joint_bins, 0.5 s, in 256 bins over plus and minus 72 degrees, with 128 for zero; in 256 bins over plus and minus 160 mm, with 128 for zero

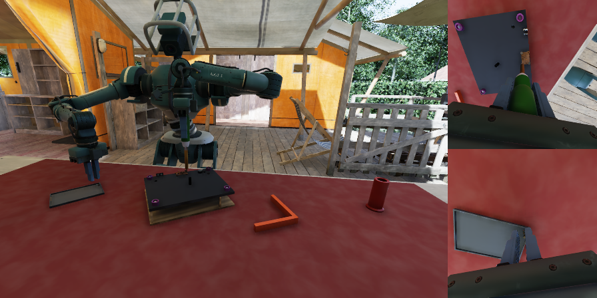R joints 62 48 -76 106 71 -89 163, 431 -207 37, 0 0 -100, -96 29 0, 12. L joints 92 40 -81 116 95 -99 -4, 391 134 207, 0 1 -100, -98 -18 0, 34. Torso joints 344. Base. Camera 1069 346 370, -95 -11 -30, -12 99 2

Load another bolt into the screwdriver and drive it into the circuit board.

128 128 128 128 128 128 128 28 127 128 127 128 126 129 128 0 128 128 128 128
